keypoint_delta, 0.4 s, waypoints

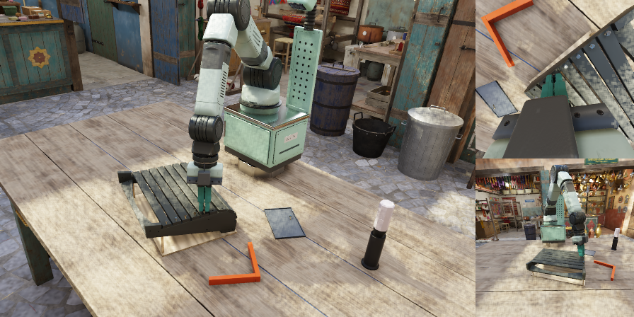R -65 597 839, 0 98 -19, -100 0 0, 6. Camera 713, 2 47 88, 100 -5 0

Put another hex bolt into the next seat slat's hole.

R510501499481500495492500508
